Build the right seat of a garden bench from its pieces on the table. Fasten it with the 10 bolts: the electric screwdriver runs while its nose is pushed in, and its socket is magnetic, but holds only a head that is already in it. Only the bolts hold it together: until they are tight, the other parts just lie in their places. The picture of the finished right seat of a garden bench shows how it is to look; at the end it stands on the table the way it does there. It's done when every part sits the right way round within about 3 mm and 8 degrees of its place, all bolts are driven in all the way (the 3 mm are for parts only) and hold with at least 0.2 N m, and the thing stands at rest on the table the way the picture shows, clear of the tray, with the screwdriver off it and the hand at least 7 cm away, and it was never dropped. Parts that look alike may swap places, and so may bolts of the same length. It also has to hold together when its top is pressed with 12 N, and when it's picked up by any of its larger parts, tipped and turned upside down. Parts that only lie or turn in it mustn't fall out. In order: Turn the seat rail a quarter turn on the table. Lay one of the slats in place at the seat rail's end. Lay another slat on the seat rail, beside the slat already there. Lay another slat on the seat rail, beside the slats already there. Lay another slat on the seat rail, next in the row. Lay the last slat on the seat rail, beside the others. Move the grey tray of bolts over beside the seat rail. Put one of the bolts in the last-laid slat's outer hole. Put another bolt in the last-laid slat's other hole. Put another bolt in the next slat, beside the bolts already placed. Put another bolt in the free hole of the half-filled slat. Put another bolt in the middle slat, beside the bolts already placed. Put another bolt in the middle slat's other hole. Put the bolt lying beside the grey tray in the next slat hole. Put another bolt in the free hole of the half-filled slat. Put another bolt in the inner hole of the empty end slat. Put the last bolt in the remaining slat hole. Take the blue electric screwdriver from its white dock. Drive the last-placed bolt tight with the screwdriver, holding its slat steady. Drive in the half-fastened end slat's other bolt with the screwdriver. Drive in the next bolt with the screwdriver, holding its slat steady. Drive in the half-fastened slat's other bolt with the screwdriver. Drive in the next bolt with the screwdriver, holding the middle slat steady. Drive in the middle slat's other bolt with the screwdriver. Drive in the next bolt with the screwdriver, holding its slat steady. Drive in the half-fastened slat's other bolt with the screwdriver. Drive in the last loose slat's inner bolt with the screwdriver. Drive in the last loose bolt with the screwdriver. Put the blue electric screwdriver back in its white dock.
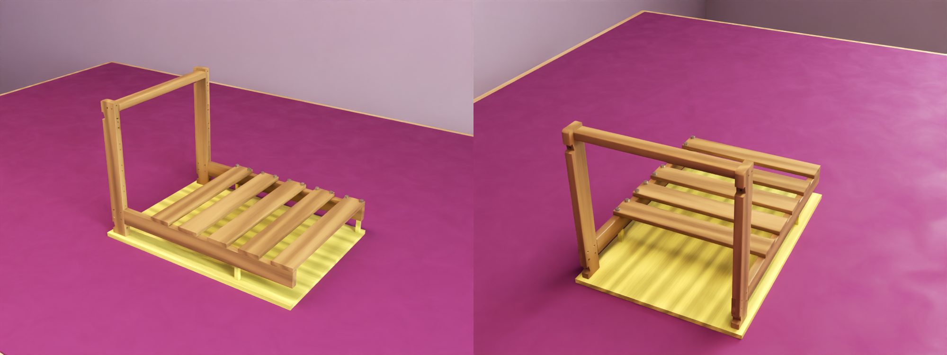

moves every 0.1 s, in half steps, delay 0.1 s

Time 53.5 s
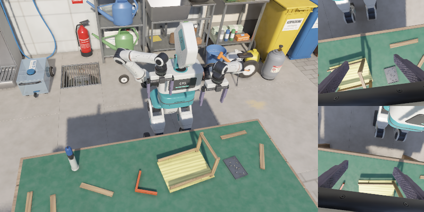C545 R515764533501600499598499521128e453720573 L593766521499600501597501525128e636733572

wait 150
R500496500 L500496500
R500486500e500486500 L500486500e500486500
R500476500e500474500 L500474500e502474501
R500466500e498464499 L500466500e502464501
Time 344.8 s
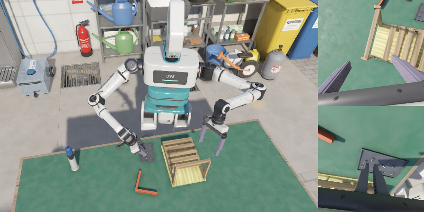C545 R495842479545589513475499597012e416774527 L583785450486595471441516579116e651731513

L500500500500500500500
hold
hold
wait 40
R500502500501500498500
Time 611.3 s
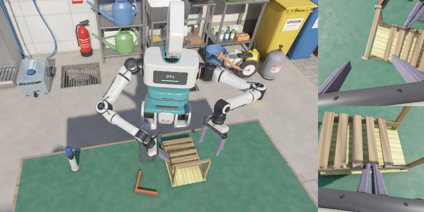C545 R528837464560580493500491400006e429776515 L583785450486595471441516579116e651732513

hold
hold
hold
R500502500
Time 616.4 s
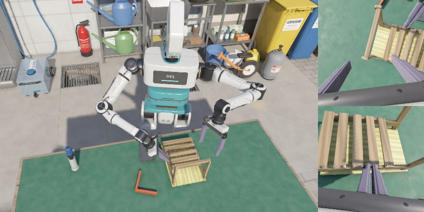C545 R528838464560580493500491400006e429776515 L583785450486595471441516579116e651732513

hold
hold
hold
hold
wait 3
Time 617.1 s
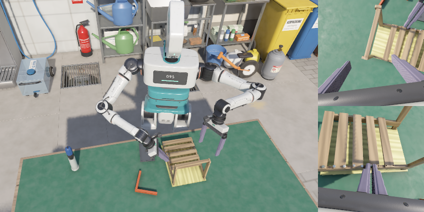C545 R528838464560580493500491400006e429776515 L583785450486595471441516579116e651732513

hold
hold
hold
hold
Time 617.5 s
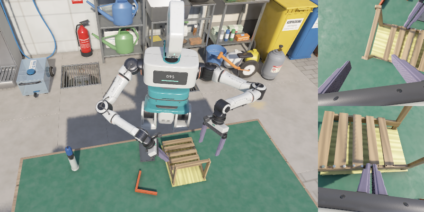C545 R528838464560580493500491400006e429776515 L583785450486595471441516579116e651732513

hold
hold
hold
hold
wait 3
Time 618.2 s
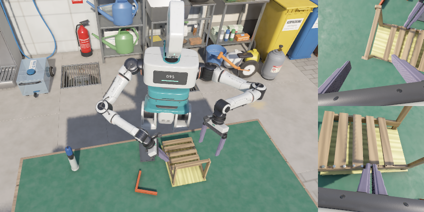C545 R528838464560580493500491400006e429776515 L583785450486595471441516579116e651732513

hold
hold
hold
hold
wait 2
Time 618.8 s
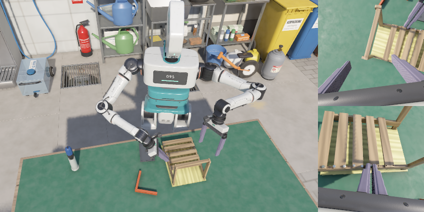C545 R528838464560580493500491400006e429776515 L583785450486595471441516579116e651732513

hold
hold
hold
hold
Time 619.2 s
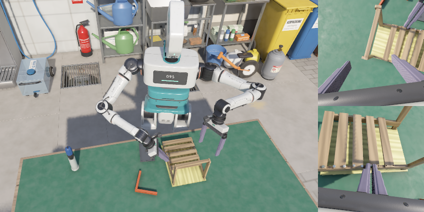C545 R528838464560580493500491400006e429776515 L583785450486595471441516579116e651732513

hold
hold
hold
hold
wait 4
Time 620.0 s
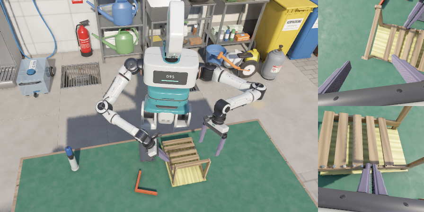C545 R528838464560580493500491400006e429776515 L583785450486595471441516579116e651732513

hold
hold
hold
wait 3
R500502500500500500514
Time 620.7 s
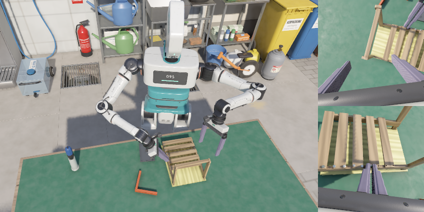C545 R528838464560580493500491400006e429776515 L583785450486595471441516579116e651732513

R500502500500500500505
hold
hold
hold
hold
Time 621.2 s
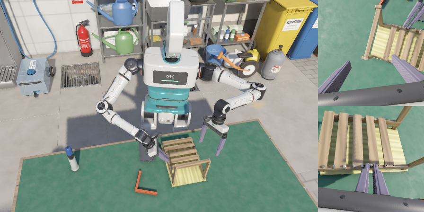C545 R528838464560580493500491400011e429776515 L583785450486595471441516579116e651732513

hold
hold
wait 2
R501498498
R501492498
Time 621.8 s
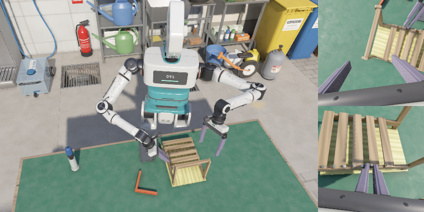C545 R528838464560580493500491400011e429776515 L583785450486595471441516579116e651732513

R500486500500502500500
R497478501504504499500
R494476504508508501500
R490478505516518502500
